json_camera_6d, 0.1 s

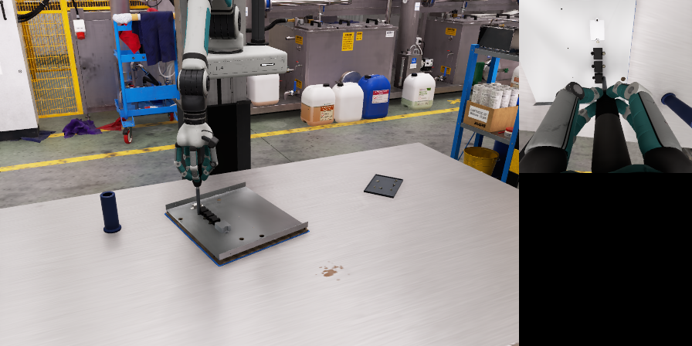R -173 5 1254, -1 94 35, -95 -13 30, 22, tips 0 -20 146, 18 -9 146, 13 13 145, -7 17 144, -18 -1 145. Base. Camera 650, 0 -91 -40
{"arm": {"position": [-0.173, 0.005, 1.254], "rotation": [-0.326, 0.328, -0.886, -0.945, -0.126, 0.301], "gripper": 0.022, "thumb": [0.000, -0.020, 0.146], "index": [0.018, -0.009, 0.146], "middle": [0.013, 0.013, 0.145], "ring": [-0.007, 0.017, 0.144], "little": [-0.018, -0.001, 0.145]}, "base": [0.000, 0.000, 0.000]}

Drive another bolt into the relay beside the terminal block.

{"arm": {"position": [-0.173, 0.015, 1.263], "rotation": [-0.327, 0.333, -0.885, -0.945, -0.127, 0.301], "gripper": 0.007, "thumb": [0.000, -0.006, 0.139], "index": [0.001, 0.000, 0.136], "middle": [0.000, 0.000, 0.135], "ring": [0.000, 0.001, 0.135], "little": [0.000, 0.000, 0.136]}, "base": [0.000, 0.000, 0.000]}
